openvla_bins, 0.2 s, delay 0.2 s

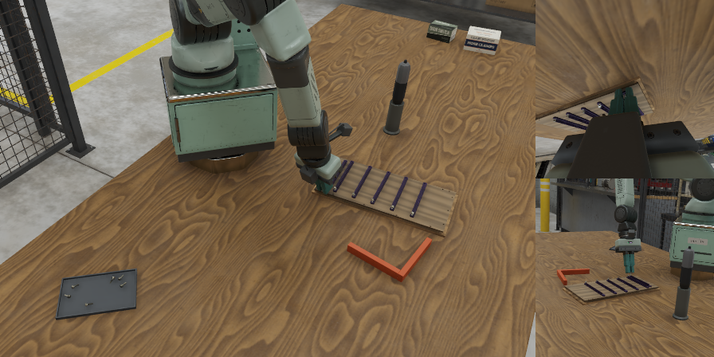R 135 17 1174, 24 53 82, -74 -44 50, 6. Camera 809, 1 -76 -65

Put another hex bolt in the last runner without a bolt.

128 129 129 128 128 128 0
